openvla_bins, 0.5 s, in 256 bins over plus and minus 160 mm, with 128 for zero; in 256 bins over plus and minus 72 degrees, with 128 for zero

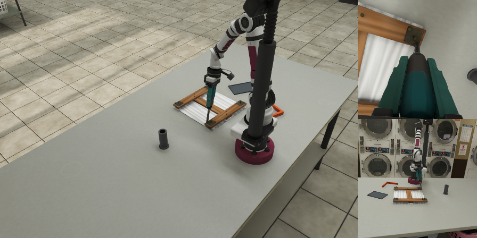R 150 -78 1429, -8 89 46, -52 35 -78, 27. Camera 975, -5 -78 -62

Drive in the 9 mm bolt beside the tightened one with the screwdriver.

134 124 138 116 123 135 0
